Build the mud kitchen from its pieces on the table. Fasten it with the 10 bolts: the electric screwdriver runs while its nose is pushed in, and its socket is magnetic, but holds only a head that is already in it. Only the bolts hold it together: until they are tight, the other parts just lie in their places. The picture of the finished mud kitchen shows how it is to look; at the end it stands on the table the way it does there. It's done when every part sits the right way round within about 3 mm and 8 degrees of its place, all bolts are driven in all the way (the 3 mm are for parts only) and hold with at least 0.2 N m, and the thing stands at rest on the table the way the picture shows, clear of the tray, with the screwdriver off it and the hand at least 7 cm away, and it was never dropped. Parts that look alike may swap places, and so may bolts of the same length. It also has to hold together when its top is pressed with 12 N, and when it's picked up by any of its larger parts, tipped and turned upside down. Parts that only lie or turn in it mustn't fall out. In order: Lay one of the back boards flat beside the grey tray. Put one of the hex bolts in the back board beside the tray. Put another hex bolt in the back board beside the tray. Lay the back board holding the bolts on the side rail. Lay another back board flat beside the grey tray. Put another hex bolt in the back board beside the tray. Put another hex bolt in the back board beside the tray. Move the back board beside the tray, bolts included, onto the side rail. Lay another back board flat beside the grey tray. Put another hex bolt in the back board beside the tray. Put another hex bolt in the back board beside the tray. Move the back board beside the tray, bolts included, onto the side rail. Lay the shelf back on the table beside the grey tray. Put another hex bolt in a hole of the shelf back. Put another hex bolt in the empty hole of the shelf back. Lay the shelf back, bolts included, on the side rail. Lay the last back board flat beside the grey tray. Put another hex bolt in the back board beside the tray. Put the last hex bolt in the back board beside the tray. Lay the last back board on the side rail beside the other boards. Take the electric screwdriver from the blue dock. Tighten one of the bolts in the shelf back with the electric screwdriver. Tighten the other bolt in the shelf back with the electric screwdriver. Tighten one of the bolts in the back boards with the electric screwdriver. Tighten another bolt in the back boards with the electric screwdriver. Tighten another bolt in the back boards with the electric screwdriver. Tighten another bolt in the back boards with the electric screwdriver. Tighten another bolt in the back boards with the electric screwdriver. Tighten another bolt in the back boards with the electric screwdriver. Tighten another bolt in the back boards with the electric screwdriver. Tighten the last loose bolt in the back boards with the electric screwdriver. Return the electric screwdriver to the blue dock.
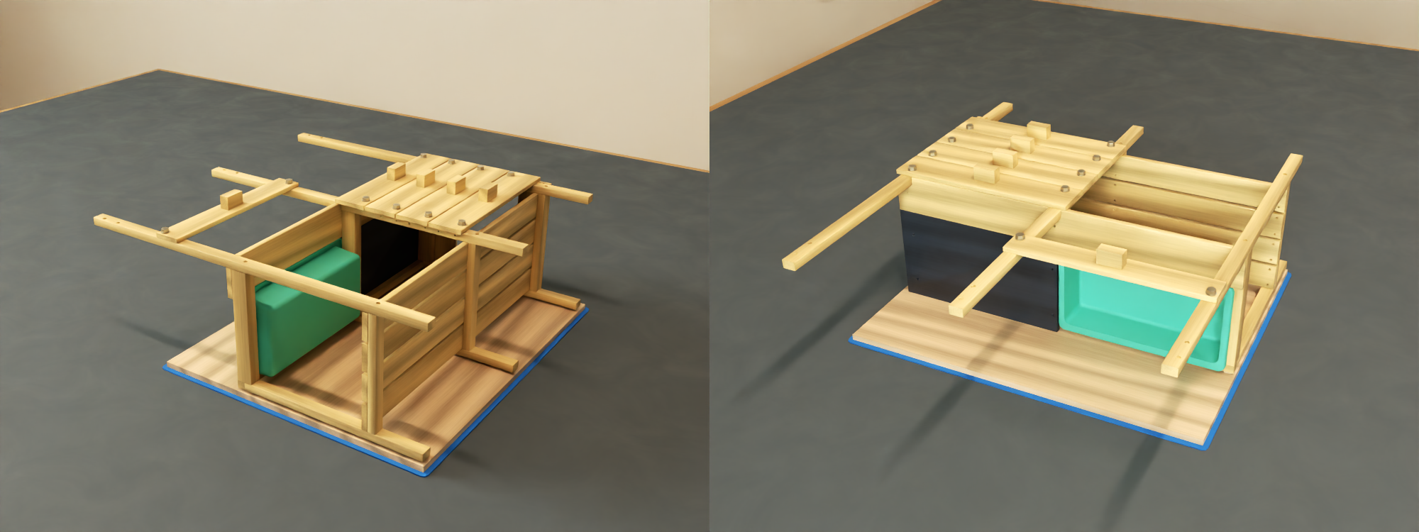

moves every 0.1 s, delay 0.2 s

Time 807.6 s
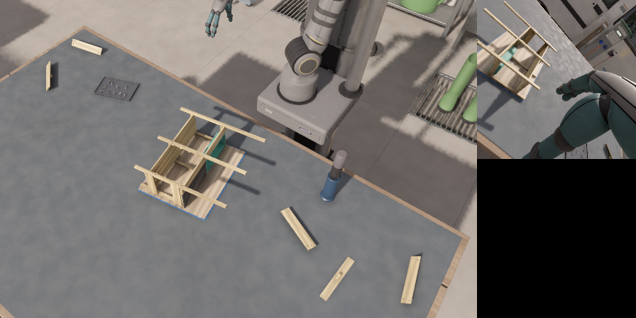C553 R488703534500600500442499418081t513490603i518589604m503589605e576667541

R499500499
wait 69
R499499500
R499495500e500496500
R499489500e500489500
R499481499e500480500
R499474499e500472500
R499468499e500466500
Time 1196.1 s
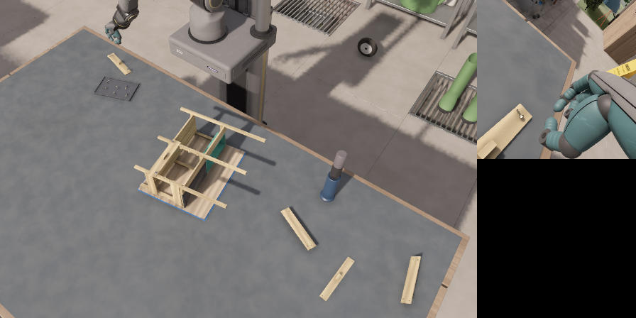C553 R377767592493600493425500566004t515527591i515551591m505536563e432661541

R500510500
R499517499e492519491
R498522498
R495522497
R493518497
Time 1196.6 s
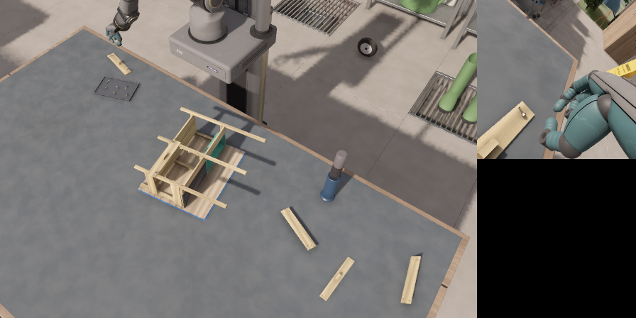C553 R377770593494600493425500566004t515527591i515551591m505536563e431664540

R492513496
R494508497
R497504498
hold
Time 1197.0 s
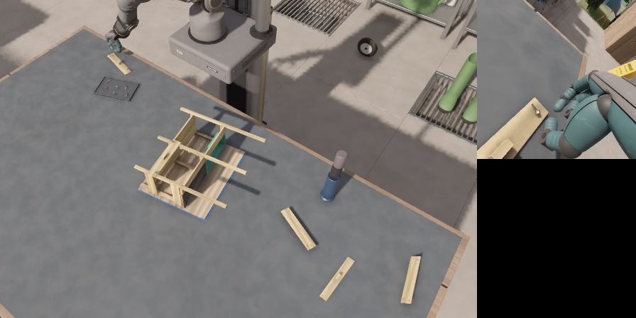C553 R375778591494600493425500566004t515527591i515551591m505536563e428672537

hold
R499500500
hold
hold
R500500500
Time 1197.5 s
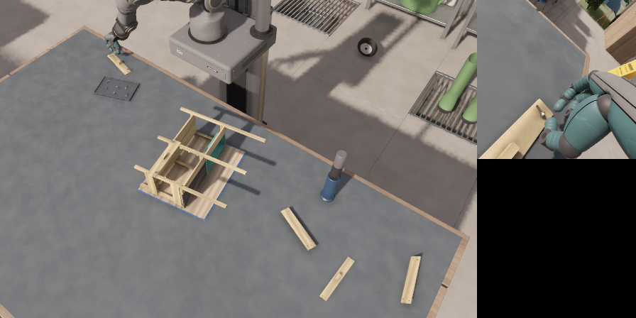C553 R375779591494600493425500566004t515527591i515551591m505536563e427673537

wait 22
R498501498
R494504497
R492506496
R492506497
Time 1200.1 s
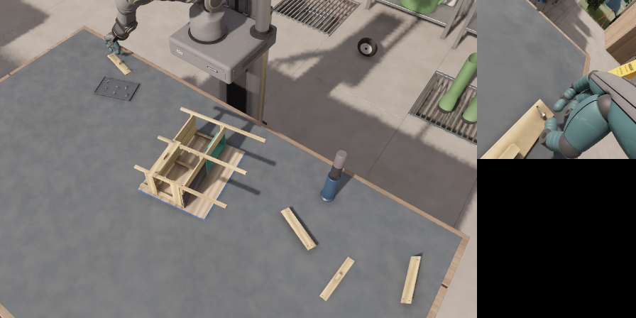C553 R374779590494600493425500566004t515527591i515551591m505536563e427673537

R494506497
R497506499
R499506500
R500504500
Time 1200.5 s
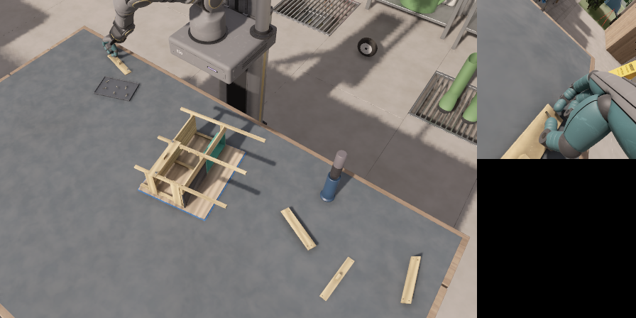C553 R372781589494600493425500566004t515527591i515551591m505536563e426675537

hold
R500501499
hold
R500501500t500499500
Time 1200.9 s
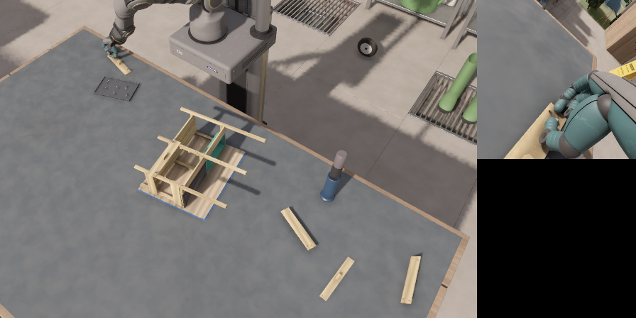C553 R372783589494600493425500566004t515527590i515551591m505536563e425677537

R500501500
Ri500501500
Ri500501501
Rt500499501
hold
